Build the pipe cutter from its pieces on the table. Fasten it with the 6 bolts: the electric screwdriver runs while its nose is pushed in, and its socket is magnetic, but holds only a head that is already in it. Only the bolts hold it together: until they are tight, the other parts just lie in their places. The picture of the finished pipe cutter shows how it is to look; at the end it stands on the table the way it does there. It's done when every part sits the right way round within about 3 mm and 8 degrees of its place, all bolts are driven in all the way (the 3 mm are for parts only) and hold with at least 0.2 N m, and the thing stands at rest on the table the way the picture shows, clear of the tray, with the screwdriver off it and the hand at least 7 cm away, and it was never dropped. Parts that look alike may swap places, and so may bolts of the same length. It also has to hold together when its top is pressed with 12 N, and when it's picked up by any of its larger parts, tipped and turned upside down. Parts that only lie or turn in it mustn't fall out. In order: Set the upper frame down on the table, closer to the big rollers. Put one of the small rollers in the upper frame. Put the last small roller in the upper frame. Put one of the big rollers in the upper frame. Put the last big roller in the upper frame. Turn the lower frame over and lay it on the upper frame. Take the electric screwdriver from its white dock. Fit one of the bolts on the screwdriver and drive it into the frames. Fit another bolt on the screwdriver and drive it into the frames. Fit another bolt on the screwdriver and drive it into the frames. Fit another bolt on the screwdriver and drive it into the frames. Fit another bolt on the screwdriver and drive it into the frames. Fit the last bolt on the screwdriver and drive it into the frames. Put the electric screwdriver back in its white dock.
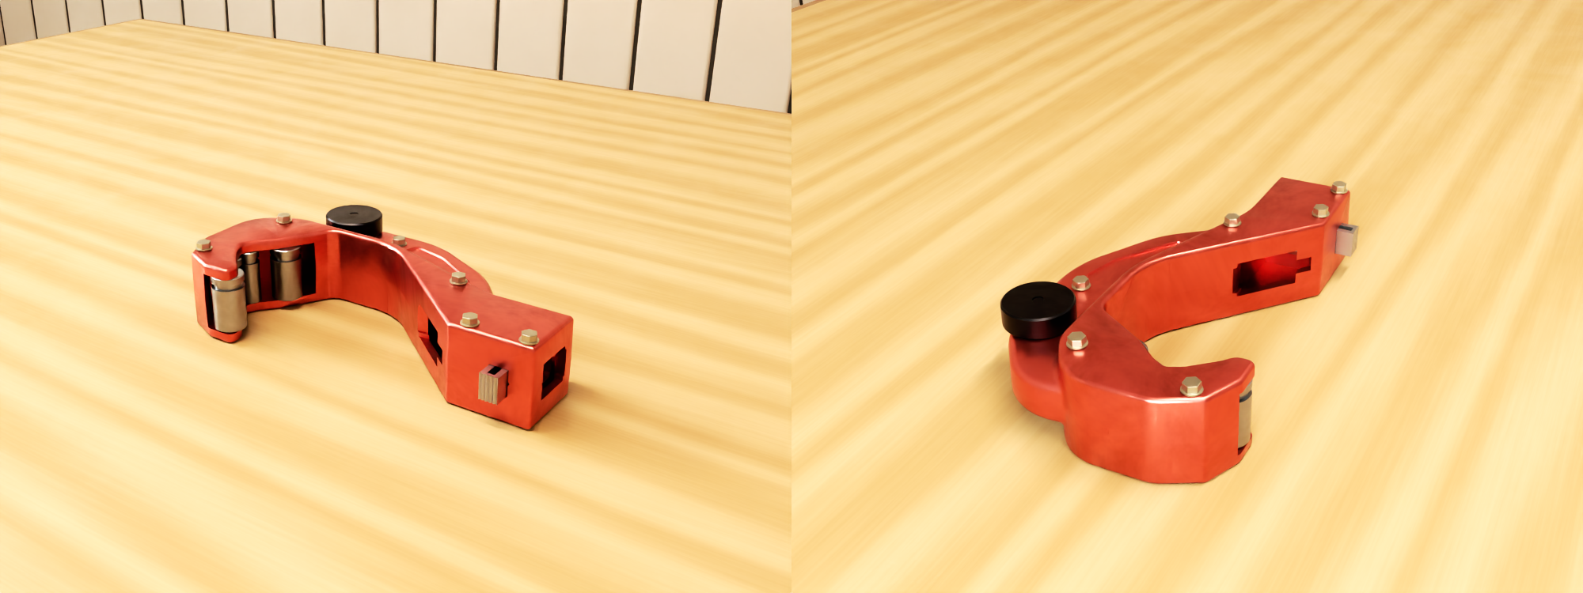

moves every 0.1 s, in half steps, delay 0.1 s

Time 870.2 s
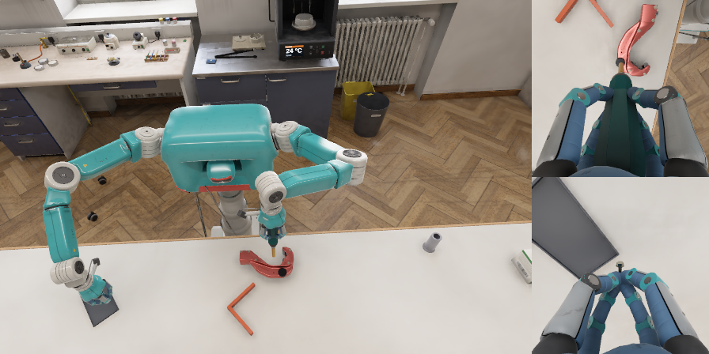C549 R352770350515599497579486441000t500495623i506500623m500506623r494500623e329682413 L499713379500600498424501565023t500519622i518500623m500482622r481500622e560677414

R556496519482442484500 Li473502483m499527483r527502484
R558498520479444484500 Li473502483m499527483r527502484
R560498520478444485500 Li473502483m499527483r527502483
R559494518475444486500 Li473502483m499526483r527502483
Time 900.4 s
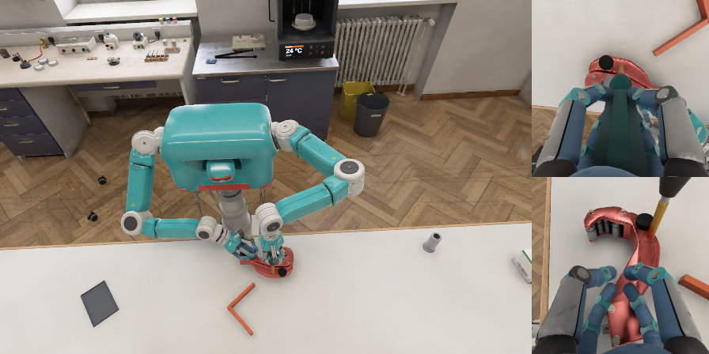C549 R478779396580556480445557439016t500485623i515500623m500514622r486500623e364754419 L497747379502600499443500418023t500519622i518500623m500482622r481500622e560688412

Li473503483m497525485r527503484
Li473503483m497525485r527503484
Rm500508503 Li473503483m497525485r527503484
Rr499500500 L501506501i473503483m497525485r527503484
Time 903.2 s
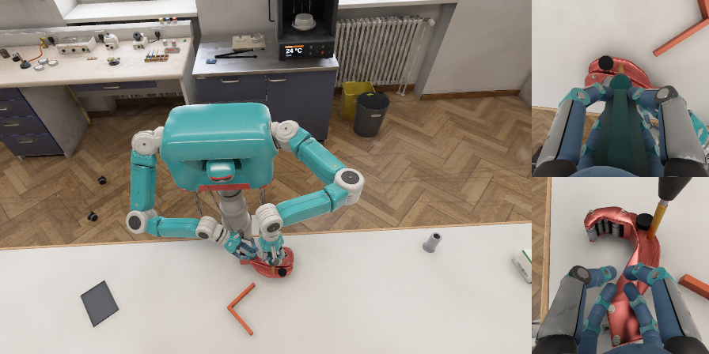C549 R478779396580556480445557439016t500485623i515500623m500514624r485500623e366759424 L497748379502600499443500418024t500519622i518500622m500482622r481500622e561698412

Li473503483m497525485r527503484
Li473503483m497525485r527503484
Li473503483m497525485r527503484
Li473503483m497525485r527503484
Rr499500501 Li473503483m497525485r527503484
Rm500510503 Li473503483m497525485r527503484
Li473503483m497525485r527503484
Li473503483m497525485r527503484
Li473503483m497525485r527503484
Li473503483m497525485r527503484
Li473503483m497525485r527503484
Li473503483m497525485r527503484
Rr499500500 Li473503483m497525485r527503484
Li473503483m497525485r527503484
Rm500511503 Li473503484m497525486r527503484
Li473503484m497525486r527503484
Li473503484m497525486r527503484
Rm500511504 Li473503483m497525485r527503484
Li473503483m497525485r527503484
Li473503484m497525485r527503484
Li473503484m497525485r527503484
Li473503484m497525486r527503484
Rr500500499 Li473503484m497525486r527503484
Li473503484m497525485r527503484
Rm500511503 Li473503484m497525485r527503484
Li473503484m497525485r527503484
Rr500500501 Li473503484m497525486r527503484
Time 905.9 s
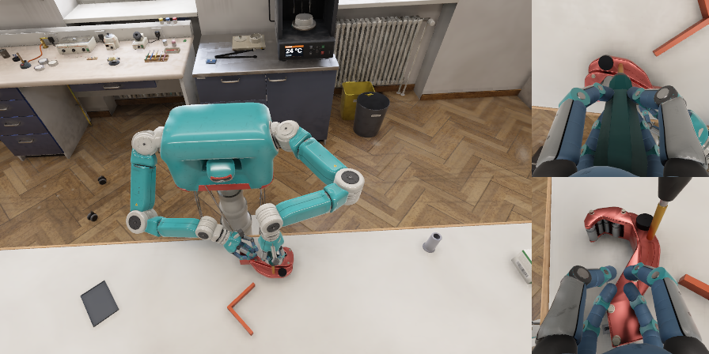C549 R478779396581556480445557439016t500485623i515500623m500515623r485500623e366759424 L497748379502600499443500418024t500519622i518500623m500482622r481500622e561698412

Li473503484m497525485r527503484
Li473503484m497525485r527503484
Li473503484m497525485r527503484
Li473503484m497525485r527503484
Rm500511502 Li473503484m497525485r527503484
Li473503484m497525485r527503484
L500504500i473503484m497525485r527503484
Rm500511503 L500496500i473503484m497525485r527503484
R500512503 L500488500i473503484m497525485r527503484
L501482501t499481489i473503483m497525485r527503483
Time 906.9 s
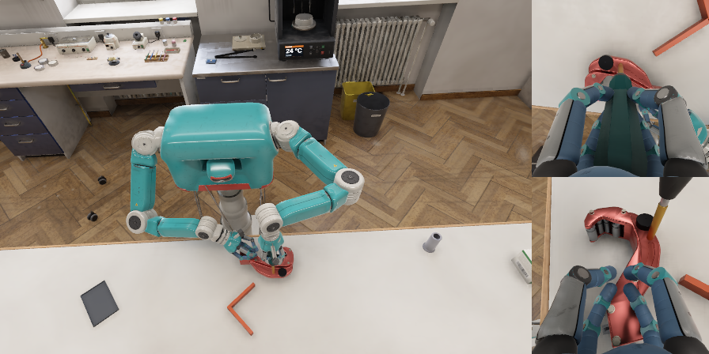C549 R478779396581556480445557439016t500485623i515500623m500514622r485500623e366759424 L497747379502600499443500418024t500519622i518500623m500482622r481500622e561698412

Rm500512504 L500474503i473503483m497525485r528503483
L499460501i473503483m497525485r528503483
R500510503 L497452500i473503483m497525485r528503483
R500500503 L499440499i473503483m497525485r528503483
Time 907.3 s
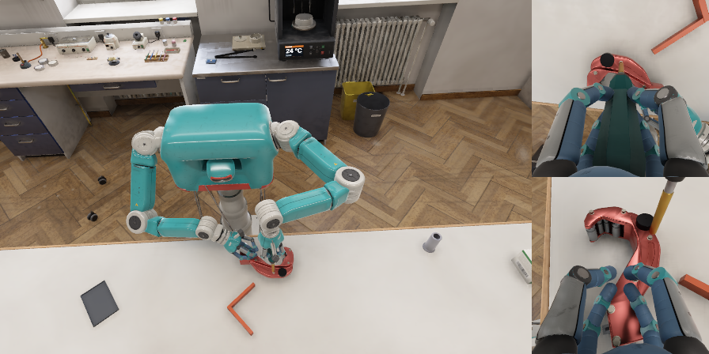C549 R478779396580556480445557439017t500485623i515500623m500515623r485500623e366759424 L497742379502600499443501418024t500519622i518500623m500482622r481500622e561696412

R499488501 L501428499i473503484m497525485r528503483
R499470501 L500426500i473503483m497525485r528503483
R497454503m500506502 L499430501i473503483m497525485r528503483e493454502
R500454503m500495499 L499444504i473503483m497525485r528503483e496452504
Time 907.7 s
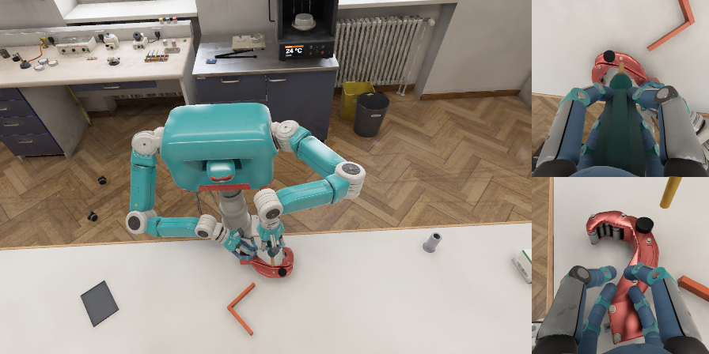C549 R478775397580557481445558440026t500485623i515500623m500524626r485500623e366758423 L497728378502600499443501418024t500519622i518500623m500482622r481500622e560689411

R501466501m500491497 L499460504i473503483m497525485r528503483
R501482501m500491497 L500478503i473503483m497525485r528503483
Li473503483m497525485r528503483
Rm500497499 Li473503483m497525485r528503483
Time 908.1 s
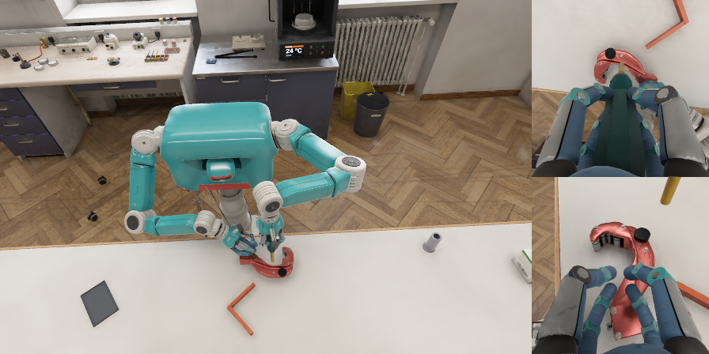C549 R478770397580556481445558440019t500485623i515500623m500517624r485500623e367756421 L497722379502600499443501418024t500519622i518500623m500482622r481500622e559682412

Li473503483m497525485r528503483
Li473503483m497525485r528503483
Li473503483m497525485r528503483
Li473503483m497525485r528503483
R500496503 Li473503483m497525485r528503483
Li473503483m497525485r528503483
Li473503483m497525485r528503483
Li473503483m497525485r528503483
Li473503483m497525485r528503483
Li473503483m497525485r528503483
Li473503483m497525485r528503483
Li473503483m497525485r528503483
Li473503483m497525485r528503483
Lt499482490i473503483m497525485r528503483
Li473503483m497525485r528503483
Li473503483m497525485r528503483
Li473503483m497525485r528503483
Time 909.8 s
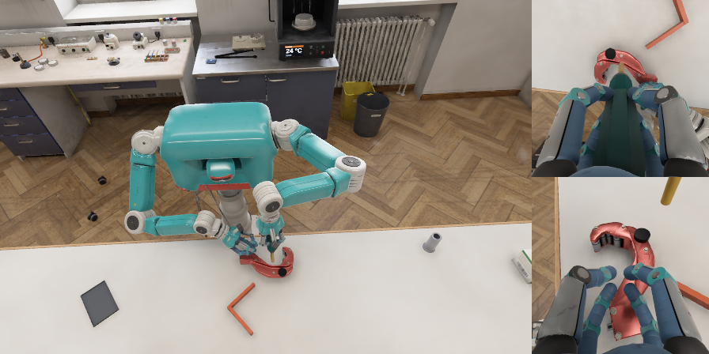C549 R478770397580556481445558440017t500485623i515500623m500515623r485500623e367756421 L497722379502600499443501418024t500519622i518500623m500482622r481500622e559682412

Li473503483m497525485r528503483
Li473503483m497525485r528503483
Li473503483m497525485r528503483
Li473503483m497525485r528503483
Li473503483m497525485r528503483
Li473503483m497525485r528503483
Li473503483m497525485r528503483
Li473503483m497525485r528503483
Li473503483m497525485r528503483
Li473503483m497525485r528503483
Li473503483m497525485r528503483
Li473503483m497525485r528503483
Li473503483m497525485r528503483
Li473503483m497525485r528503483
Li473503483m497525485r528503483
Li473503483m497526485r528503483
Li473503483m497526485r528503483
Li473503483m497526484r528503483
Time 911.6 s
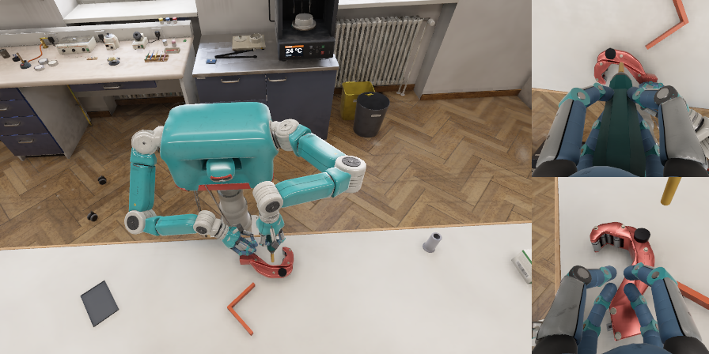C549 R478770397580556481445558440017t500485623i515500623m500515623r485500623e367756421 L497722379502600499443501418024t500519622i518500623m500482623r481500622e559682412

Li473503483m497526484r528503483
Li473503483m497526484r528503483
Li473503483m497526484r528503483
Li473503483m497526484r528503483
Li473503483m497526484r528503483
Li473503483m497526484r528503483
Li473503483m497526484r528503483
Li473503483m497526484r528503483
Li473503483m497526484r528503483
Li473503483m497526484r528503483
Li473503483m497526484r528503483
Li473503483m497526484r528503483
Li473503483m497526484r528503483
Li473503483m497526484r528503483
Li473503483m497526484r528503483
Li473503483m497526484r528503483
Li473503483m497526484r528503483
Li473503483m497526484r528503483
Li473503483m497526484r528503483
Li473503483m497526484r528502483
Li473503483m497526484r528502483
Li473503483m497526484r528502483
Li473502483m497526484r528502483
Li473502483m497526484r528502483
Li473502483m497526484r528502483
Li473502483m497526484r528502483
Li473502483m497526484r528502483
Li473502483m497526484r528502483
Li473502483m497526484r528502483
Li473502483m497526484r528502483
Li473502483m497526484r528502483
Li473502483m497526484r527502483
Li473502483m497526483r527502483
Li473502483m497526483r528502483
Li473502483m497526483r528502483
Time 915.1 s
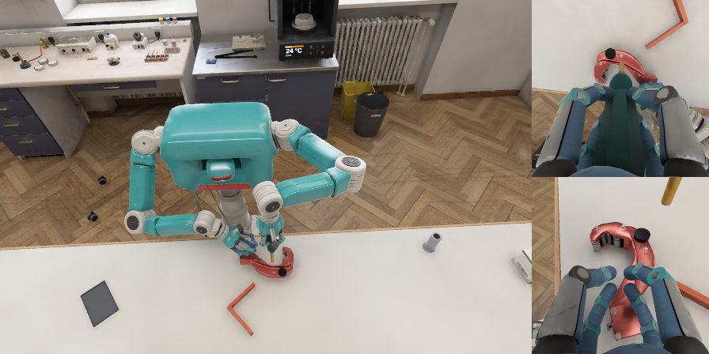C549 R478770397580556481445558440017t500485623i515500623m500515623r485500623e367756421 L497722379502600499443501418024t500519622i518500623m500482623r481500622e559682412

Li473502483m497526484r527502483
Li473502483m497526484r527502483
Li473502483m497526484r527502483
Li473502483m497526484r527502483
Li473502483m497526484r527502483
Li473502483m497526484r527502483
Li473502483m497526484r527502483
Li473502483m497526484r527502483
Li473502483m497526484r527502483
Li473502483m497526484r527502483
Li473502483m497526484r527502483
Li473502483m497526484r527502483
Li473502483m497526484r527502483
Li473502483m497526484r527502483
R499496501 Li473502483m497526484r527502483
R490494502 Li473502483m497526484r527502483
R480494501 Li473502483m497526484r527502483
R463494502 Li473502483m497526484r527502483
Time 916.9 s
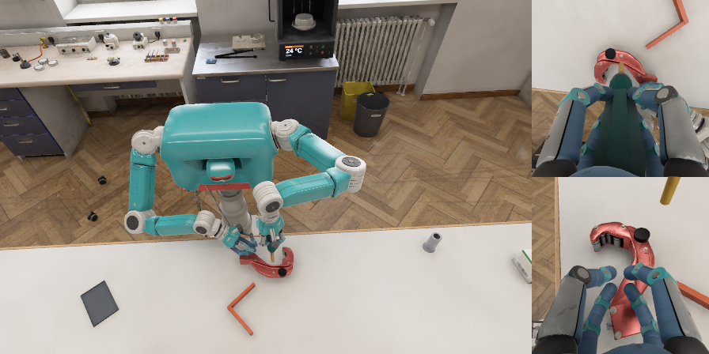C549 R478770397580556481445558440017t500485623i515500623m500515623r485500623e366756421 L497722379502600499443501418024t500519622i518500623m500482622r481500622e559682412

R449492500 Li473502483m497526484r527502483
R438490500 Li473502483m497526484r527502483
R431490502 Li473502483m497526484r527502483
R434490502 Li473502483m497526484r527502483
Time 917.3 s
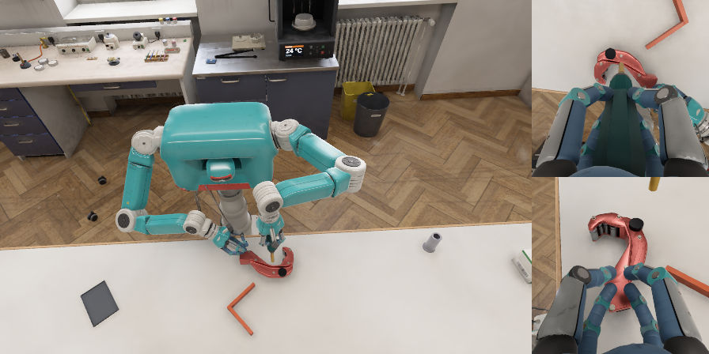C549 R467769396580556481445558440017t500485623i515500623m500515623r485500623e356754423 L497722379502600499443501418024t500519622i518500623m500482622r481500622e559682412

R442490501 Li473502483m497526484r527502483
R456492501 Li473502483m497526484r527502483
R472494501 Li473502483m497526484r527502483
R485496502 Li473502483m497526484r527502483
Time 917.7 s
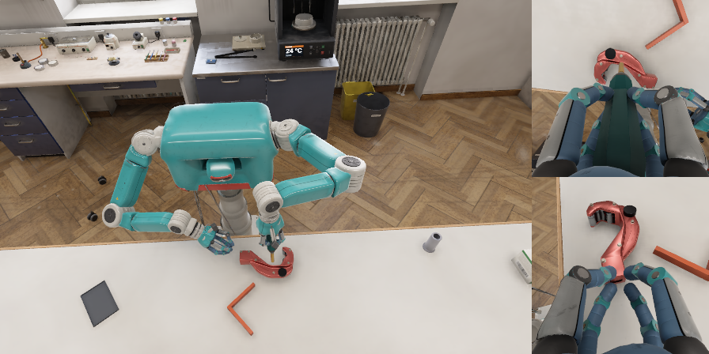C549 R455768396580556481445558440017t500485623i515500623m500515623r485500623e344751426 L497722379502600499443501418024t500519622i518500623m500482622r481500622e559682412

Li473502483m497526484r527502483
Li473502483m497526484r527502483
Li473502483m497526484r527502483
Li473502483m497526484r527502483
Li473502483m497526484r527502483
Li473502483m497526484r527502483
R499496501 L496494502i473502483m497526484r527502483 B497500494
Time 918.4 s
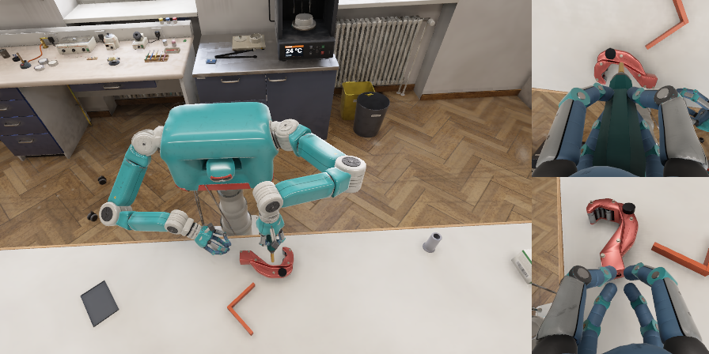C549 R453768396580556481445558440017t500485623i515500623m500515623r485500623e342750426 L497722379502600499443501418024t500519622i518500623m500482622r481500622e559682412

R492496500500502500500 L489494498500502500500i473502483m497526484r527502483 B492500485
R480494504500506500500 L474492496500506500500i473502483m497526484r527502483 B487500472
R469496504500510500500 L464492492499510499500i473502483m497526484r527502483 B481500460
R463498505500510500500 L458494489499510499500i473502483m497526484r527502483 B476499450
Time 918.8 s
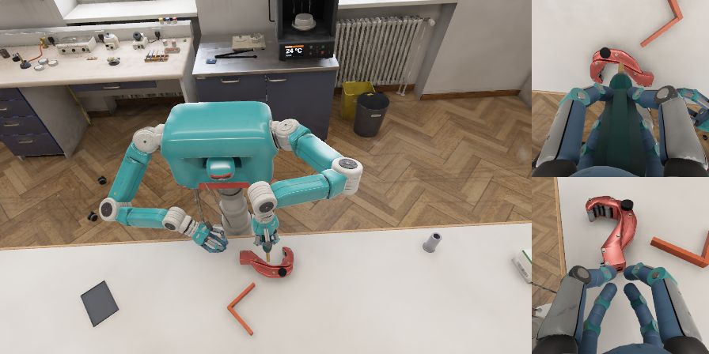C549 R448767399579556477442558443017t500485623i515500623m500515623r485500623e339750435 L491722379502600499438501421024t500519622i518500623m500482622r481500622e554682410

R464496507499510499500 L456494492500510500500i473502483m497526484r527502483 B472498439
R464496507497510500500 L453494492500510500500i473502483m497526484r527502483 B469497426
R459498509500512500500 L449494494499510501500i473502483m497526484r527502483 B465497414
R458498511500512500500 L449494497499510501500i473502483m497526483r527502483 B463496403
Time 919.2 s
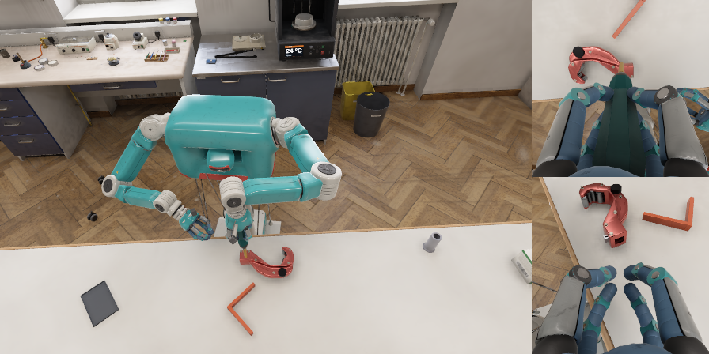C549 R431767413573556461432558456017t500485623i515500623m500515623r485500623e330751467 L470722384503600499424501436024t500519622i518500623m500482622r481500622e536682405

R462498515500510500500 L453494504500510500500i473502483m497526483r527502483 B462495398
R472496513500506500500 L462494503500508500500i473502483m497526484r527502483 B461494396
R482496511500504500500 L475496504i473502483m497526484r527502483 B462492395
R490496508 L486494506499502501500i473502483m497526484r527502483 B464490397
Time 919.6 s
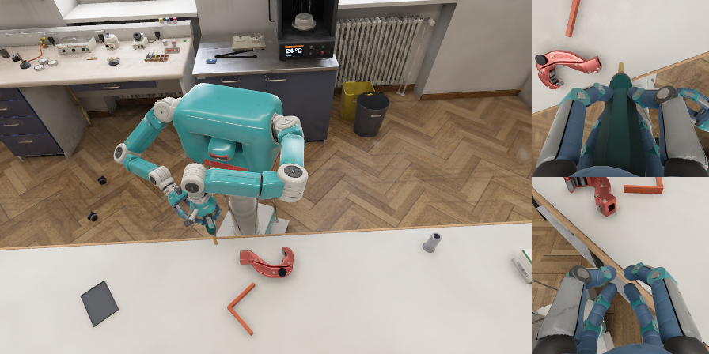C549 R412767438559556442422558477017t500485623i515500623m500515623r485500623e328750517 L440722399502600498408501460024t500519622i518500623m500482622r481500622e510682404

R496498502 L494494503i473502483m497526483r527502483 B467488401
L504494501i473502483m497526483r527502483 B470486405
R504498496500496500500 L510494498500496500500i473502483m497526484r527502483 B474485412
R510496492500494500500 L518496495500494500500i473502483m497526484r527502483 B478484421
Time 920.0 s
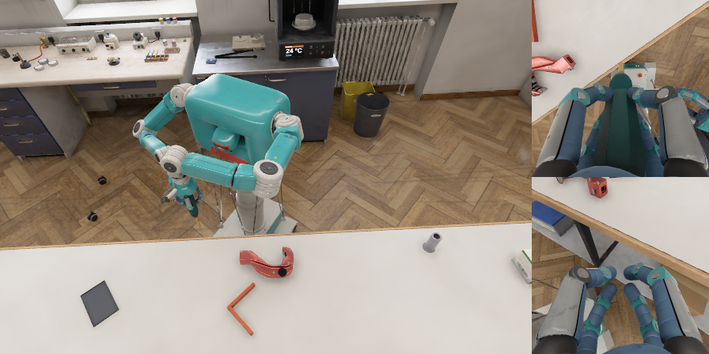C549 R404767462545556431419558494017t500485623i515500623m500515623r485500623e339749557 L424722419501600498402501480024t500519622i518500623m500482622r481500622e493682408

R512496487500494500500 L524496492500494500500i473502483m497526484r527502483 B482482431
R515498484500492500500 L528496490500492500500i473502483m497526483r527502483 B486481440
R519498482500490500500 L532494489500490500500i473502483m497526483r527502483 B492479452
R520498481500490500500 L535494486500490500500i473502483m497526484r527502483 B497478465
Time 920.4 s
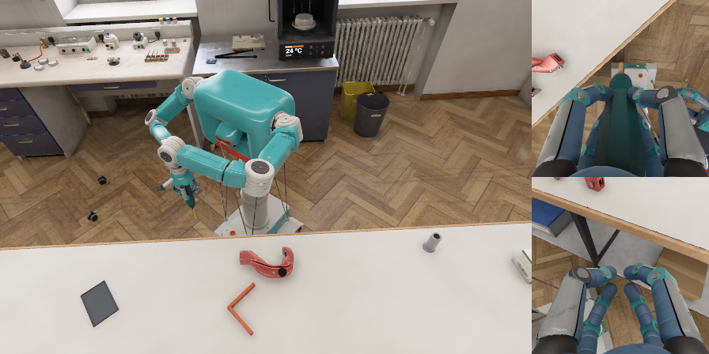C549 R404767473540556427419558500017t500485623i515500623m500515623r485500623e349749575 L420722429501600497401501488024t500519622i518500623m500482622r481500622e488682409

R521498473500488500500 L540496483500488500500i473502483m497526484r527502483 B498477489
R534496463500484500500 L561496474500484500500i473502483m497526484r527502483 B494476513
R545492465499482501500 L575492477500482500500i473502483m497526483r527502483e570492482 B490477524
R540494477500486503500 L562490489500486500500i473502483m497526483r527502483 B486479520
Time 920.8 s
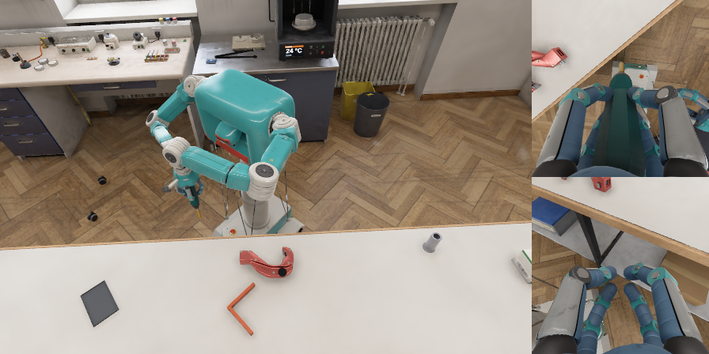C549 R409768469546556431419558493017t500485623i515500623m500515623r485500623e350749568 L429723426501600498402501479024t500519622i518500623m500482622r481500622e498682407

R519498488 L529494494i473502483m497526484r527502483 B483481525
R516498488500496500500 L524496492500496500500i473502483m497526484r527502483 B480483535
R526498486500494500500 L534494493500494500500i473502483m497526484r527502483 B478485542
R531496487500492500500 L538494497500494500500i473502483m497526484r527502483 B476487546
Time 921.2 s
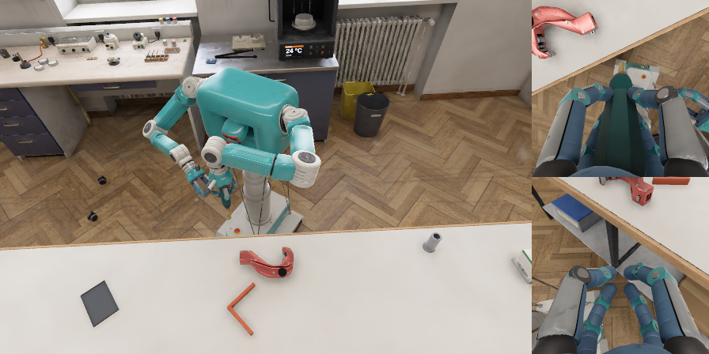C549 R429768465559557443422558476017t500485623i515500623m500515623r485500623e352749550 L459722427502600498409501458024t500519622i518500623m500482622r481500622e529682420

R525496490 L532494497500494500500i473502483m497526484r527502483 B475490551
R524496492500496500500 L531494496i473502483m497526484r527502483 B475493554
R522498493500496500500 L527494497500496500500i473502483m497526484r527502483 B475496556
R521498495 L523494499i473502483m497526484r527502483 B475498561
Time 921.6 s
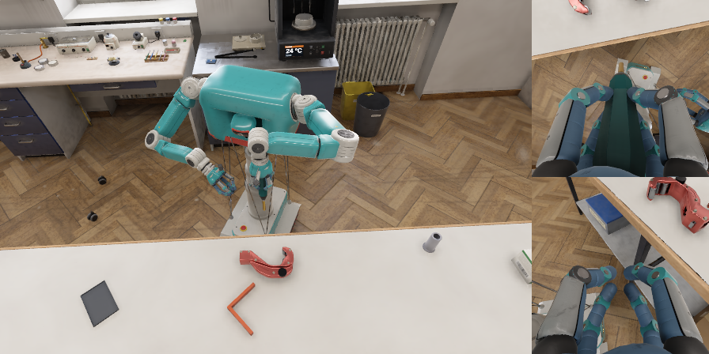C549 R456767468572557459430558458017t500485623i515500623m500515623r485500623e360750531 L493722438502600498422500438024t500519622i518500623m500482622r481500622e563682447

R522496496500496500500 L524494500500496500500i473502483m497526484r527502483 B476500564
R520496496 L523494502i473502483m497526484r527502483 B477502564
R514496496 L517494502i473502483m497526484r527502483 B479504566
R511498499 L511494502i473502483m497526484r527502483 B482506566
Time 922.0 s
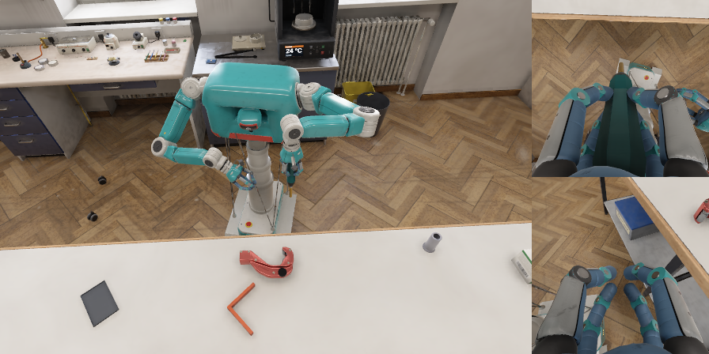C549 R477767476578557475440558444017t500485623i515500623m500515623r485500623e371750519 L520722455502600499436500423024t500519622i518500623m500482622r481500622e586682479

R507498501 L506496500i473502483m497526484r527502483 B485507561
R499498499 L498496496i473502483m497526484r527502483 B488509554
R490496499500504500500 L488494492501504499500i473502483m497526484r527502483 B491510544
R480496498500508500500 L478494485501508499500i473502483m497526484r527502483 B494512532
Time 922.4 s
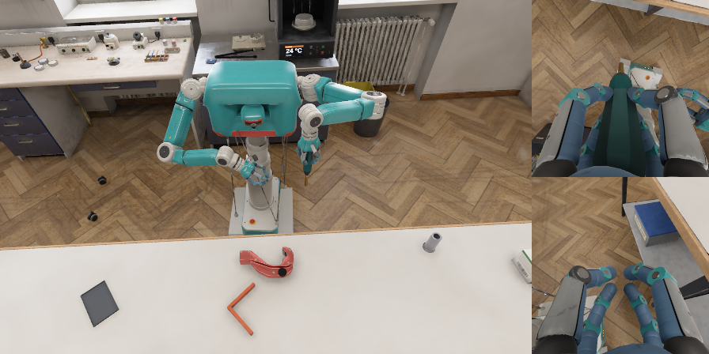C549 R491767484581557486449558436017t500485623i515500623m500515623r485500623e379750511 L536722469502600499448500415024t500519622i518500623m500482622r481500622e598682502

R474498498501510499500 L469496480500510500500i473502483m497526484r527502483
R473496497499510499500 L466494480499510499500i473502483m497526484r527502483
R474496498500510500500 L467494483499508499500i473502483m497526484r527502483
R479496500500508500500 L474492490499508501500i473502483m497526484r527502483
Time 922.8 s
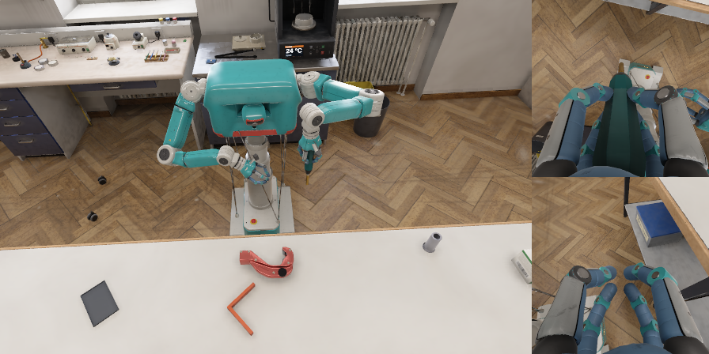C549 R490767484581556485448558437017t500485623i515500623m500515623r485500623e378752510 L535722469503600500447501415024t500519622i518500623m500482622r481500622e595682505

R486498501 L484494494i473502483m497526484r527502483
L493496496500502500500i473502483m497526484r527502483
Li473502483m497526484r527502483
R499496501500502500500 L499492501i473502483m497526484r527502483
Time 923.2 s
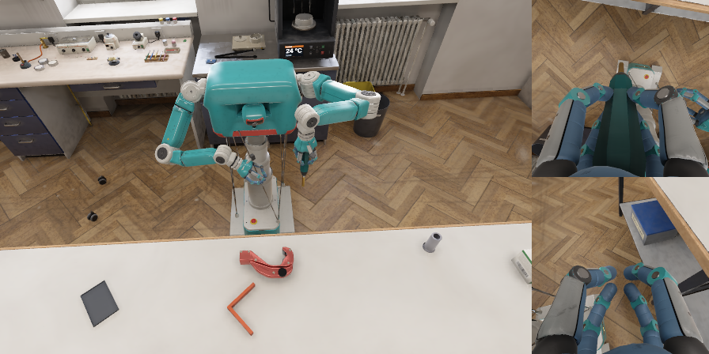C549 R487767484581556482446558439017t500485623i515500623m500515623r485500623e376752512 L531722467503600500444501417024t500519622i518500623m500482622r481500622e592682502

Li473502483m497526484r527502483
Li473502483m497526484r527502483
Li473502483m497526484r527502483 B500500500
Li473502483m497526484r527502483
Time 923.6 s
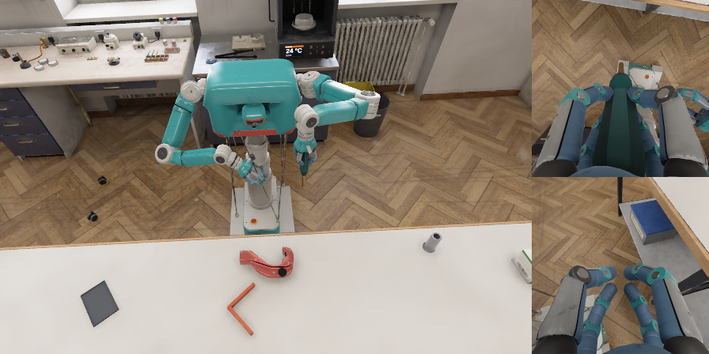C549 R487767484581556482445558440017t500485623i515500623m500515623r485500623e376752512 L531722467503600500444501417024t500519622i518500623m500482622r481500622e592682502

L500494503i473502483m497526484r527502483
Li473502483m497526484r527502483 B505500500
Li473502483m497526484r527502483 B514500500
Li473502483m497526483r527502483 B525500499
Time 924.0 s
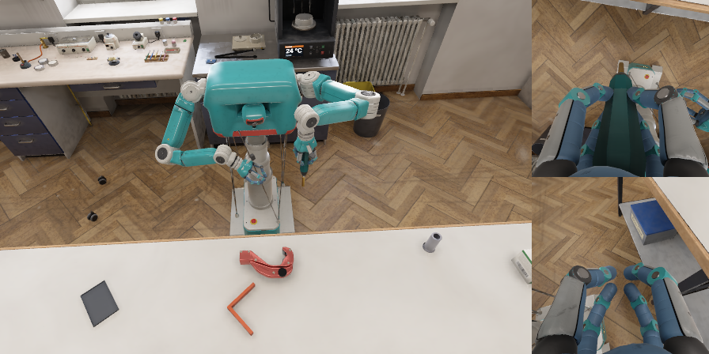C549 R487767484581556482446558439017t500485623i515500623m500515623r485500623e376752511 L532722467503600499444501417024t500519622i518500623m500482622r481500622e592682502

R499498499 L497496497i473502483m497526483r527502483 B535500495
R494498500500502500500 L493496496500502500500i473502483m497526484r527502483 B544500493
R493498499 L493496496i473502483m497526484r527502483 B552500493
L496494496i473502483m497526484r527502483 B559499494
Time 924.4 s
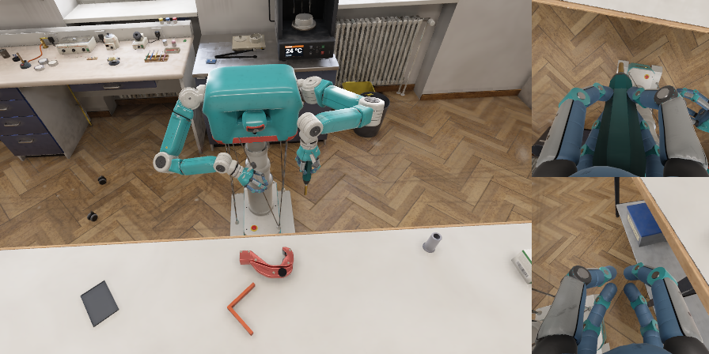C549 R488767469581556482446558439017t500485623i515500623m500515623r485500623e377752495 L533722453503600499445501417024t500519622i518500623m500482622r481500622e593682488

Li473502483m497526484r527502483 B563499495
Li473502483m497526484r527502483 B566499496
L500494506i473502483m497526484r527502483 B567498496
R500496503 Li473502483m497526484r527502483 B566498497
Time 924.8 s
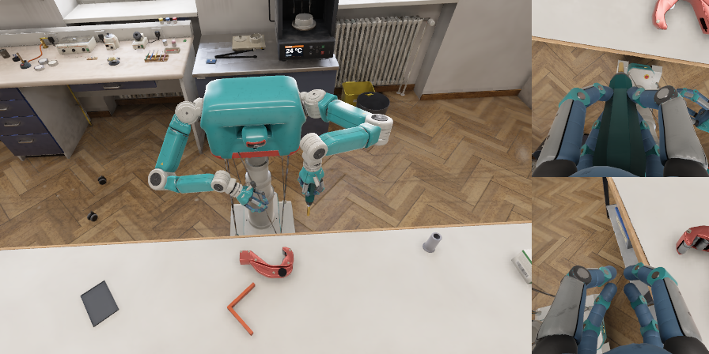C549 R489767442581556482446558439017t500485623i515500623m500515623r485500623e378752469 L534722425503600499444501417024t500519622i518500623m500482622r481500622e594682461

L502494504i473502483m497526483r527502483 B563498498
R502496504500498500500 L502492507500498500500i473502483m497526483r527502483 B558498500
L502494507i473502483m497526484r527502483 B551498500
R502496504 L503494506i473502483m497526484r527502483 B543498501
